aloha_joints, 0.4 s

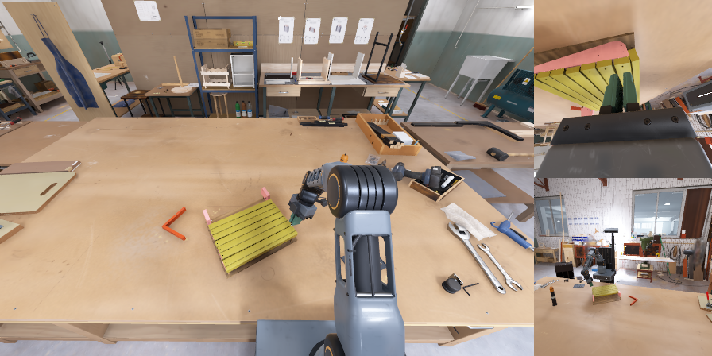R joints 0 38 97 20 57 -132, 513 57 869, -18 28 -94, -86 -51 1, 6. Torso joints 470. Base. Camera 25 167 1507, 76 1 -65, 1 -100 0
[-0.006, 0.665, 1.686, 0.349, 1.002, -2.312, 0.07, 0.470, 0.000, 0.000, 0.000]

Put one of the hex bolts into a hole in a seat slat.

[-0.006, 0.672, 1.687, 0.352, 0.993, -2.313, 0.00, 0.470, 0.000, 0.000, 0.000]
